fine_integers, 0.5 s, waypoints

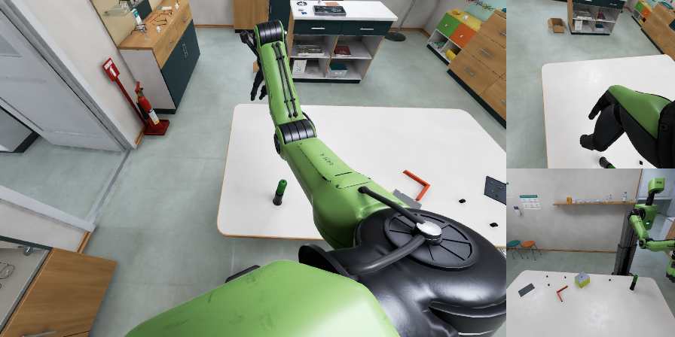R 677 -273 1218, 1 43 -90, 39 -83 -39, 21, tips 15 22 124, 15 71 126, 6 44 74, -10 40 66. Base. Head -22 56. Camera 116 -27 1641, 52 -21 -83, -38 -93 0
67742,-27339,121804,-26486,-5296,-1407,2065,1518,2171,12415,1504,7118,12555,620,4354,7427,-1004,4031,6621,0,0,0,-3855,9772

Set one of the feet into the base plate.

59080,-32623,104405,-27228,1094,-533,2026,1534,2180,12417,1546,7080,12505,613,4355,7455,-1004,4007,6623,1,0,0,-3847,9745
